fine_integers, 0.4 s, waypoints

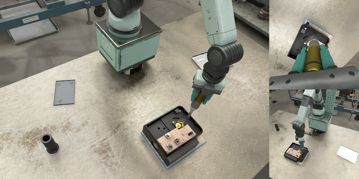R 477 -6 226, 0 0 -100, 77 63 0, 33. Camera 662 -489 829, -46 40 -80, 57 82 8
47734,-631,22627,13460,28348,6,3343

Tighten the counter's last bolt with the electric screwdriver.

47735,-631,22327,13455,28352,-11,2346
